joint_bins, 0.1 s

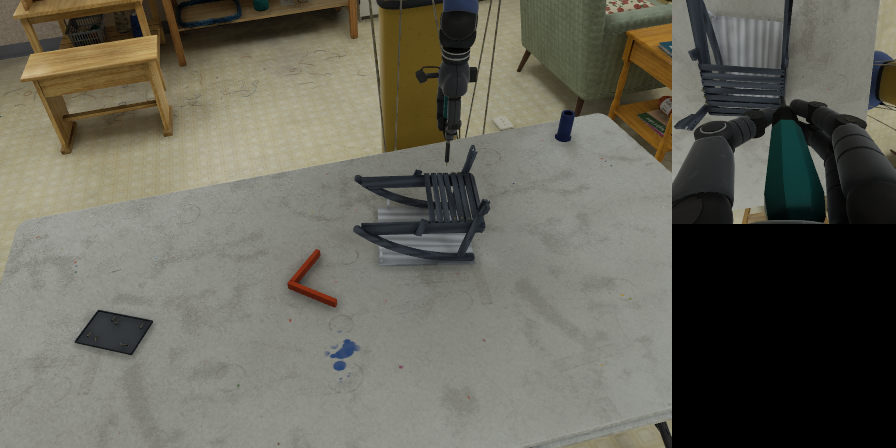R joints 101 38 -119 103 -68 6 -12, 743 -234 269, -4 0 -100, -97 24 4, 17, tips 0 -23 176, 15 16 177, -15 18 177. Torso joints 878. Base. Camera 1865 -703 1038, -74 11 -66, 21 97 -7

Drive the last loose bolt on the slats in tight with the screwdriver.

128 128 128 128 128 128 128 5 128 128 128 128 128 128 128 128 128 128 128 128 128
